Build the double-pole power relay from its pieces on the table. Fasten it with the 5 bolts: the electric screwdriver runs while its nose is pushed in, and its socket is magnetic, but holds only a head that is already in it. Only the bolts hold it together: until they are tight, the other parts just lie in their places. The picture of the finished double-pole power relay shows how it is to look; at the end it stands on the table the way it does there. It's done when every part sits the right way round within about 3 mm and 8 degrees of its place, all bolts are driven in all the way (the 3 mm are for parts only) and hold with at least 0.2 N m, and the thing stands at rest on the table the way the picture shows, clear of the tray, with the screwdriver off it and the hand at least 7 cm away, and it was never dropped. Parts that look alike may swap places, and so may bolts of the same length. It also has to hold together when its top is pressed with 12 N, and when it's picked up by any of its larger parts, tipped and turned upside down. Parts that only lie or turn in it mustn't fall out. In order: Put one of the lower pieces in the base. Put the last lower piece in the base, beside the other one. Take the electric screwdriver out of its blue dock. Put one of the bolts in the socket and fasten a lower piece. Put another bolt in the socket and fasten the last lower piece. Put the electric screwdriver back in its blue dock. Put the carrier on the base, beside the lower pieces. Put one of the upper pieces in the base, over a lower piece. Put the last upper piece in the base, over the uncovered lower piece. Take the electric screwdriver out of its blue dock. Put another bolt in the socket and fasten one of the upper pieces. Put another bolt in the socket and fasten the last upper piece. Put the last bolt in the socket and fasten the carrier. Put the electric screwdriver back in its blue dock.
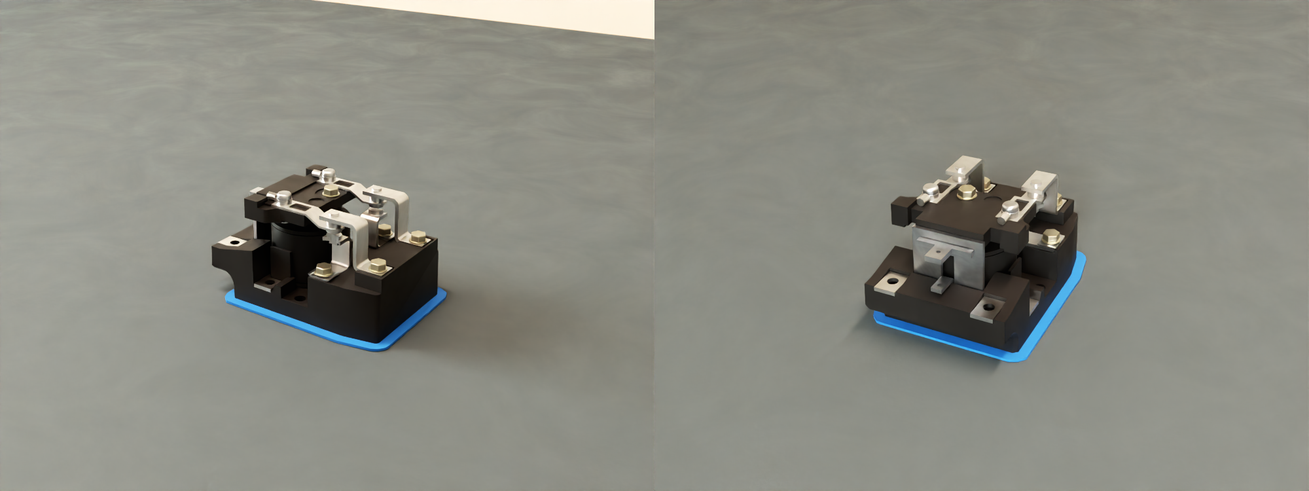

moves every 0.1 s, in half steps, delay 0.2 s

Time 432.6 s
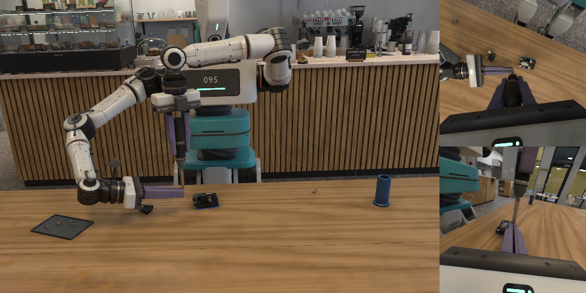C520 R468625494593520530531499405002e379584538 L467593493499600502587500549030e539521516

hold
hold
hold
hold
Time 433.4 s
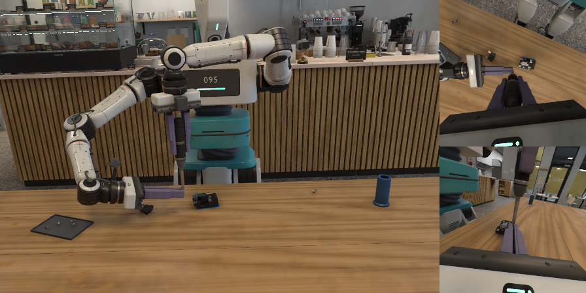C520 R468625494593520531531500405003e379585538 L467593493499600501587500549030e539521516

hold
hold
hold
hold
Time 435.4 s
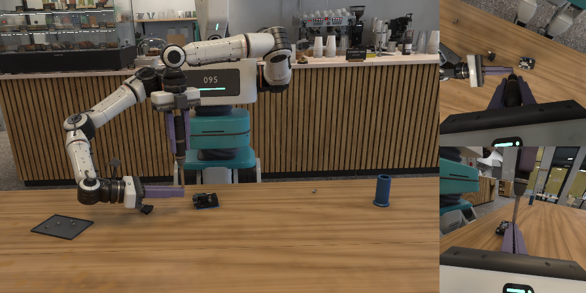C520 R468624494593520531531499405001e379584538 L467592493499600501587500549030e539521516

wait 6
R501500502
hold
hold
hold
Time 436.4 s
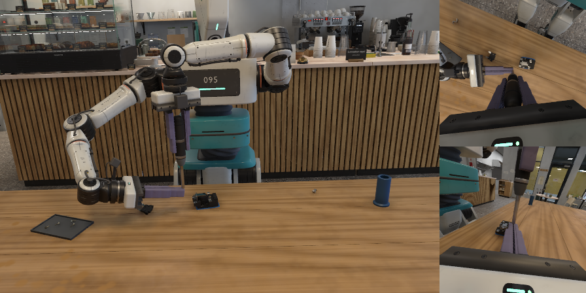C520 R468624494593520531531499405001e379584538 L467592493499600501587501549030e539521516

hold
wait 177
R501500502500498500514
R501500502500498500508
R500500500500500500500
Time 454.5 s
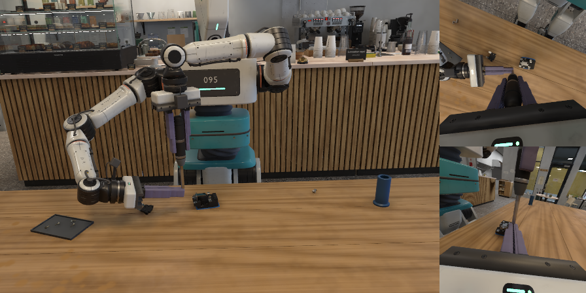C520 R468624494593520531532499405001e379584538 L467592493498600501587501549030e539521516

hold
hold
R500500500
R495502498 L498494501
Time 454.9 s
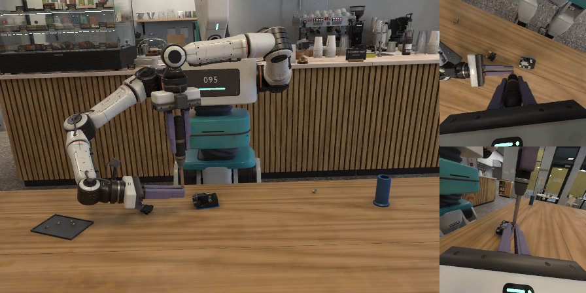C520 R468624494593520531532500405009e379584538 L467592493498600501587501549030e539521516

R485502495 L500484500e498488505
R473504490497500503500 L504478505
R458506489491498510500 L510478511
R444508486483496519500 L523484522
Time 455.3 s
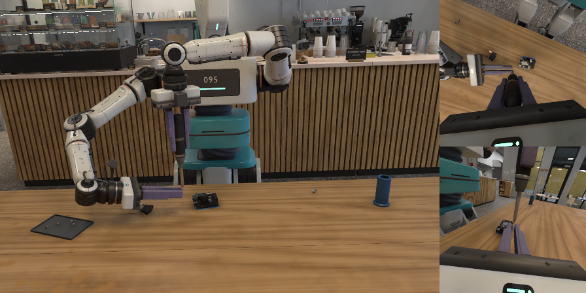C520 R466625493593520531532499405008e379584538 L467590493498600500587501549030e539520517

R429510485474494528500 L536500536
R417512482468492535500 L547516549
R405516478465490538500e472446510 L553520555
R399516478464486542500 L550522552
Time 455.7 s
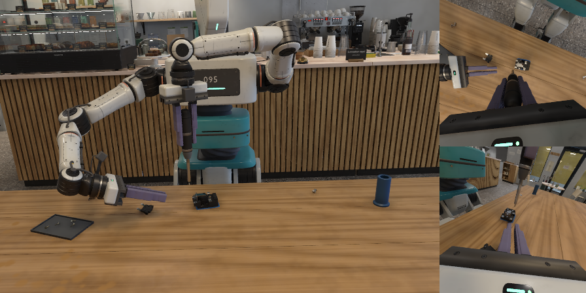C520 R452627490587540529536490407008e375579539 L473589499498600500587502548030e545517518

R396512477465484544500 L541522543
R396510477467482544500 L530526532e525498504
R396510475467480545500 L517532519
R396510475470478547500 L508532510
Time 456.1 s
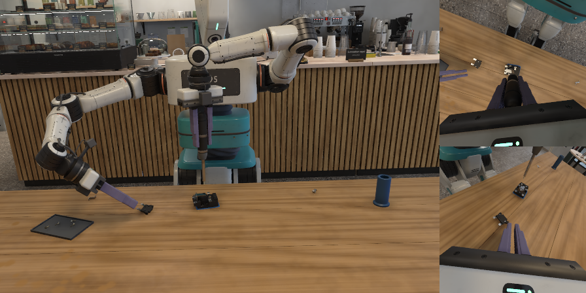C520 R430630485566572522551480416008e369568542 L484594510498600500587502548030e558515519

R393510474472478546500 L504526505
R395510473475478545500 L501518502
R403508477479478543500
R417506481482480538500
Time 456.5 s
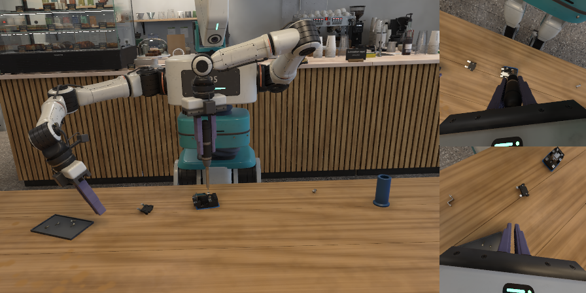C520 R406633480533594511570483431008e366561544 L485601512498600500587501549030e559517518

R433504483486484533500e496484506
R451502488492488524500
R469502490495494515500
R482502496497496510500
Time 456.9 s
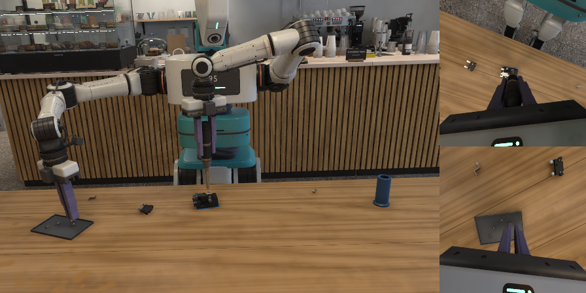C520 R388634476506600502582496443008e365558546 L485601512498600500587501549030e559517518

R491498499
hold
hold
hold
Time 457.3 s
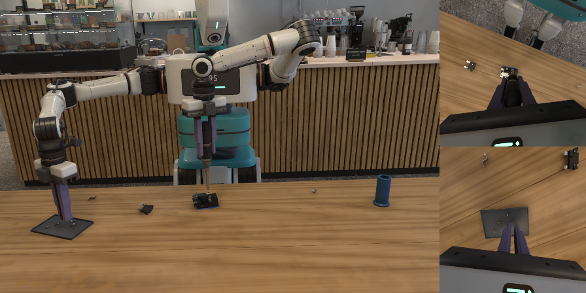C520 R384634475500600500584500445008e365557546 L485602512498600501587501548030e559517517

hold
hold
hold
hold
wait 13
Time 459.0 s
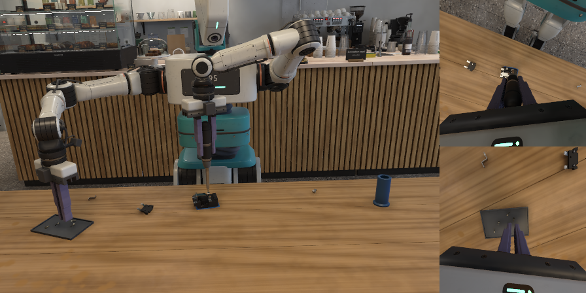C520 R385634475500600500584500445008e365557546 L485602512498600500587501549030e559517517

hold
hold
hold
hold
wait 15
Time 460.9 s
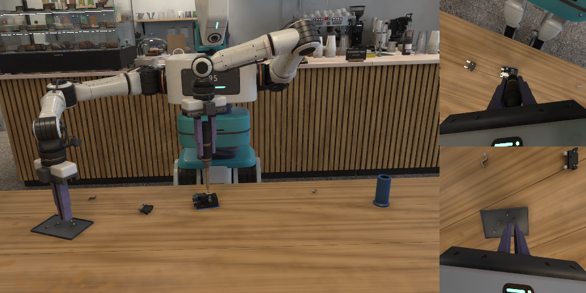C520 R385634475500600500584500445008e365557546 L485602512498600500587501549030e559517517

hold
hold
hold
hold
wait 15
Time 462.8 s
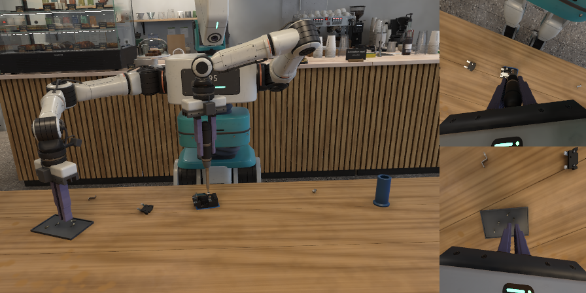C520 R385634475500600500584500445008e365557546 L485602512498600500587501548030e559517517

hold
hold
hold
hold
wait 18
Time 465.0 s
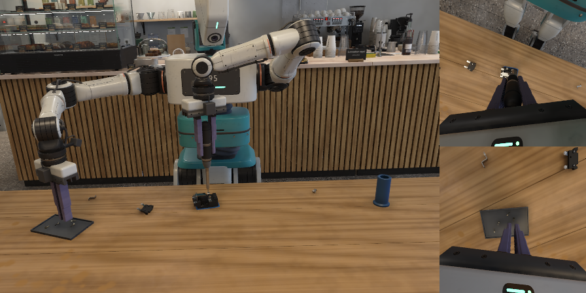C520 R385634475500600500584500445008e365557546 L485602512498600500587501549030e559517517

hold
hold
hold
hold
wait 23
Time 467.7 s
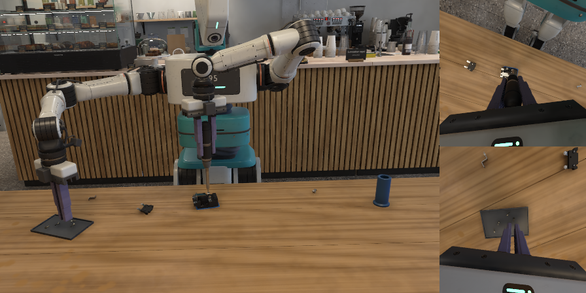C520 R385634475500600500584500445008e365557546 L485602512498600500587501549030e559517517

hold
hold
hold
hold
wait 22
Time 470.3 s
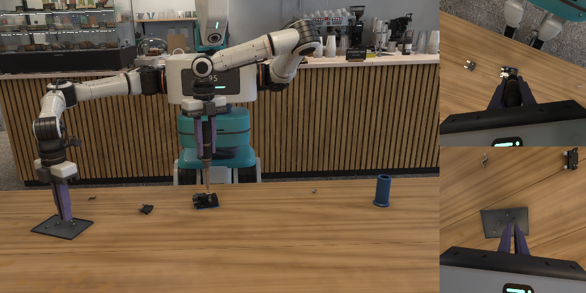C520 R385634475500600500584500445008e365557546 L485602512498600500587501549030e559517517

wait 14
L500500500
L499506498
L501510496
L501508496
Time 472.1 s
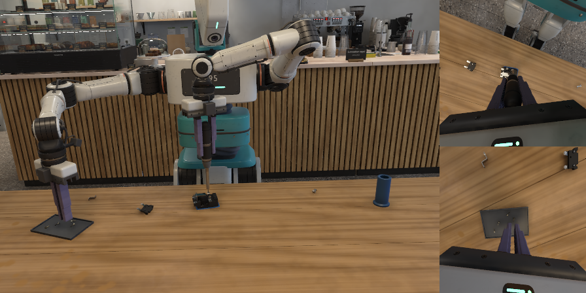C520 R385634475500600500584500445008e365557546 L485602512498600500587501549030e559517517

L499506498
L498504501
L501502502
L501500502
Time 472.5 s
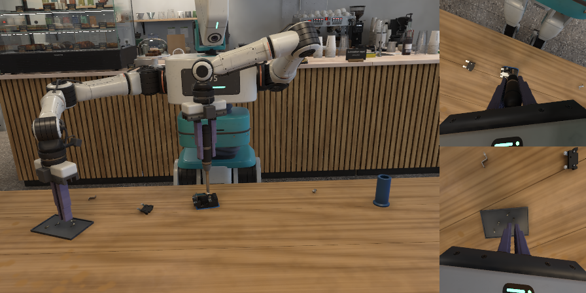C520 R385634475500600500584500445008e365557546 L485604511498600501587501549030e559518517

L500500500
hold
hold
hold
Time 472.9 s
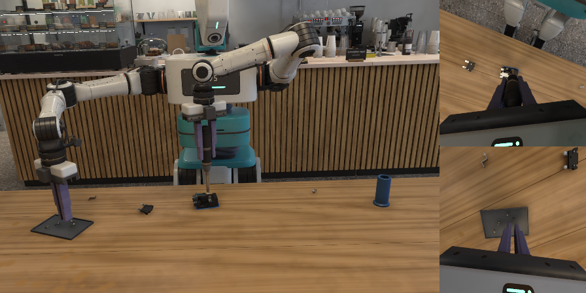C520 R385634475500600500584500445008e365557546 L485605511498600501587501549030e559518517

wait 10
L501498497
hold
L501500497
hold
hold
L500498500
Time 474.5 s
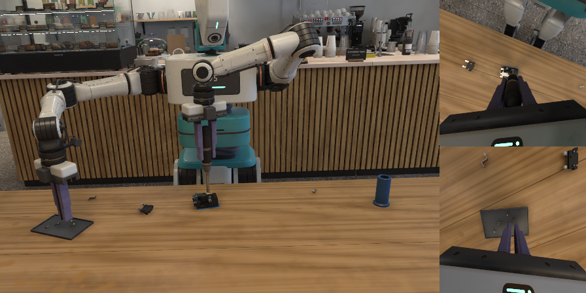C520 R385634475500600500584500445008e365557546 L485605511498600501587501549030e559518516

L499500503
L499502503
hold
L500500500
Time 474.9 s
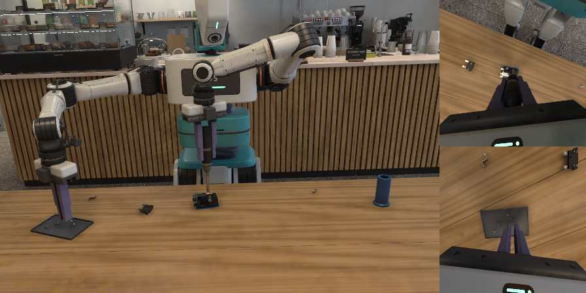C520 R385634475500600500584500445008e365557546 L485605511498600501587501549030e559519516

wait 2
L500500500
L501500502
hold
L501498502
L501498502
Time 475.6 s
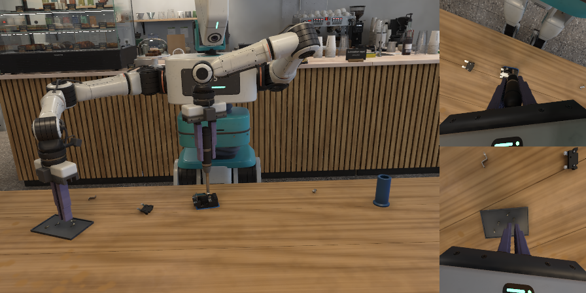C520 R385634475500600500584500445008e365557546 L485606511498600500587501549030e558519516

hold
L497498499
hold
L500500500
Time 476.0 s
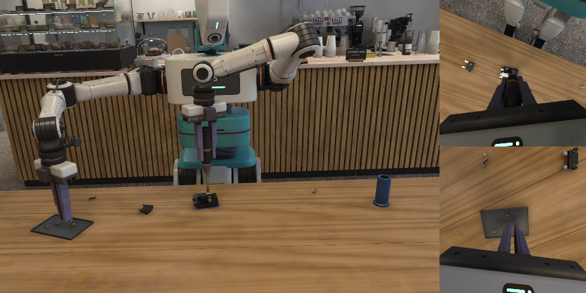C520 R385634475500600500584500445008e365557546 L485606511498600500587502549030e559519516

L502502499
L502504499
L502508499
L500510500
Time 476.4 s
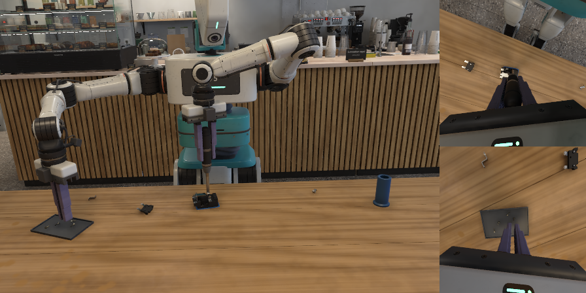C520 R385634475500600500584500445008e365557546 L485606511498600501587501548030e558519516

L500510500
hold
L500508500
L500508500
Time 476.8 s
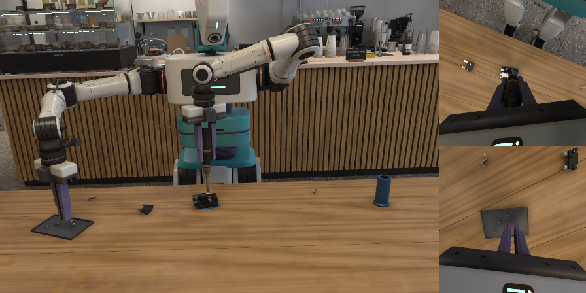C520 R385634475500600500584500445008e365557546 L485606511498600501587501549030e558519516

hold
L500508500
hold
hold
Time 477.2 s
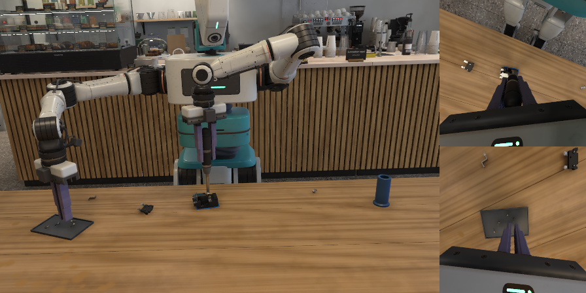C520 R385634475500600500584500445008e365557546 L485607511498600500587501549030e558519516

hold
L500508500
hold
hold
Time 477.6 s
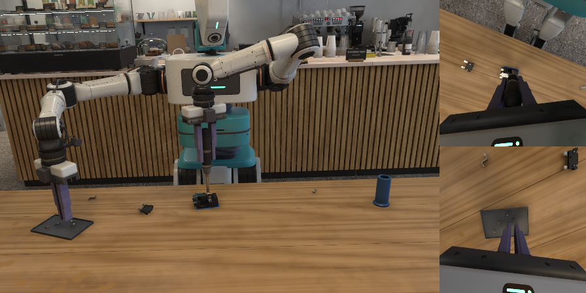C520 R385634475500600500584500445008e365557546 L485607511498600501587501549030e558519516

L500508500
L499510498
hold
L502508499
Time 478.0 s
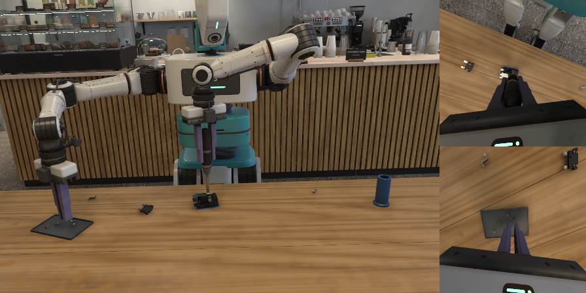C520 R385634475500600500584500445008e365557546 L485607511498600501587501549030e558519516

hold
hold
hold
hold
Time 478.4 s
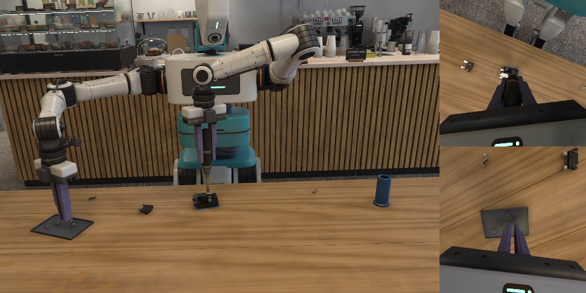C520 R385634475500600500584500445008e365557546 L485607511498600501587501549030e558520516

L500508500
hold
L500508500
L500510500
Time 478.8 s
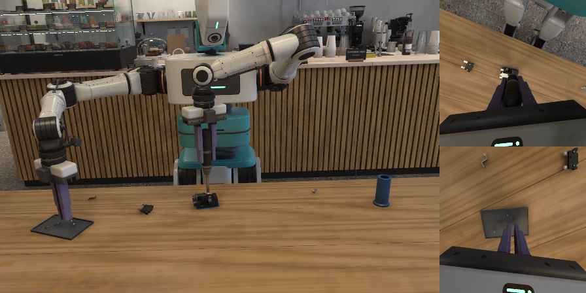C520 R385634475500600500584500445008e365557546 L485607511498600501587501549030e558520516

hold
hold
hold
hold
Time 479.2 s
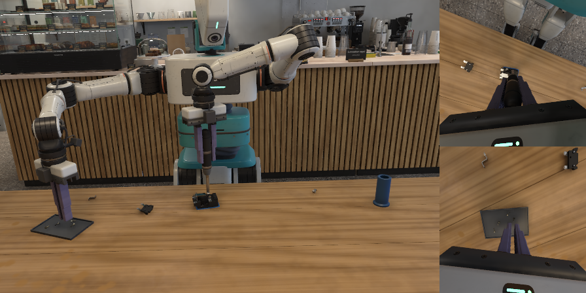C520 R385634475500600500584500445008e365557546 L485608511498600501587501549030e558520516

hold
hold
hold
hold
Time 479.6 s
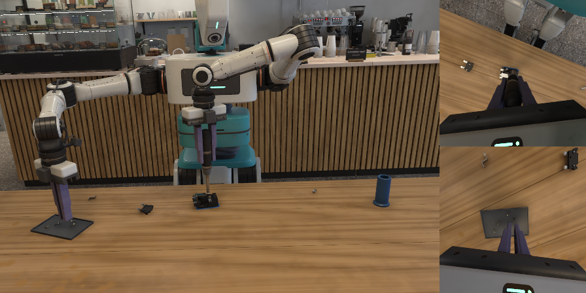C520 R385634475500600500584500445008e365557546 L485608511498600500587501549030e558520516

hold
hold
hold
hold
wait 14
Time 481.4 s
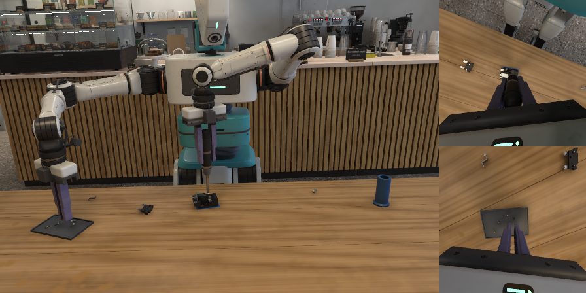C520 R385634475500600500584500445008e365557546 L485608511498600501587501549030e558520516

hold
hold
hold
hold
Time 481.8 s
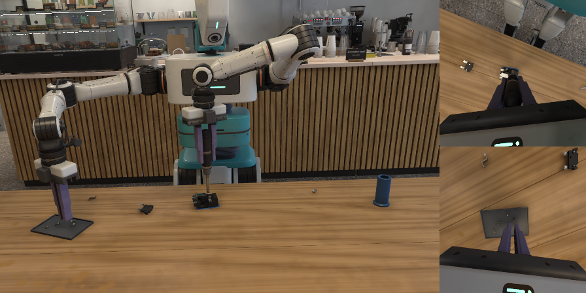C520 R385634475500600500584500445008e365557546 L485608511498600501587501549030e558520516

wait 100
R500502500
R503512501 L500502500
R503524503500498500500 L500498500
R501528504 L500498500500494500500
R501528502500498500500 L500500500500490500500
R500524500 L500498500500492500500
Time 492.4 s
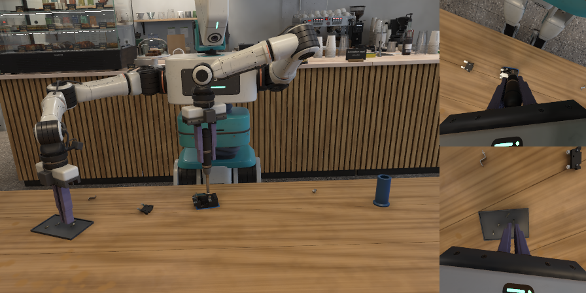C520 R385637475500600500584500446008e365558546 L485607511498600501587501549030e558519516

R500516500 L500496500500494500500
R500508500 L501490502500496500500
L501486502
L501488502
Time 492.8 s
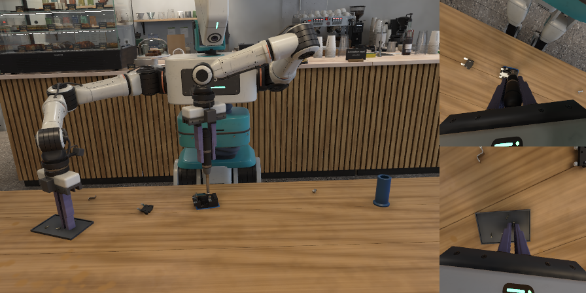C520 R385642475500600501585500447008e365559546 L485607511498600501584501554030e558519516

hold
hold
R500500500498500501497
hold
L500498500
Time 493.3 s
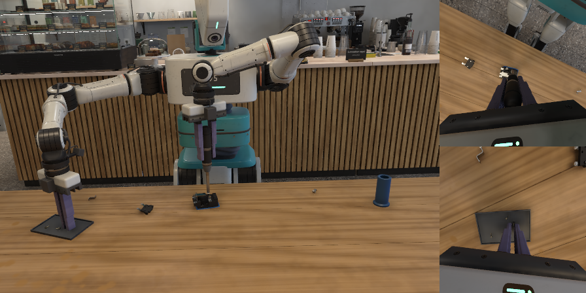C520 R385642475500600500584500446008e365559546 L485605511498600501584501554030e559518517

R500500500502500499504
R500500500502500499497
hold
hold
